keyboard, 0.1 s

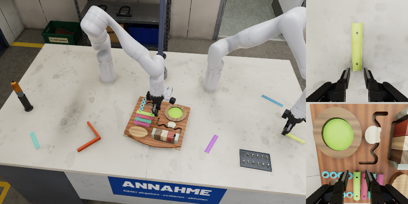R 25 1024 838, 3 100 0, -28 0 -96, 40. L 707 1070 742, 0 100 0, -59 0 -81, 33. Camera 1103, 0 75 66, 100 0 0

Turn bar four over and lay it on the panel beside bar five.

L> f2
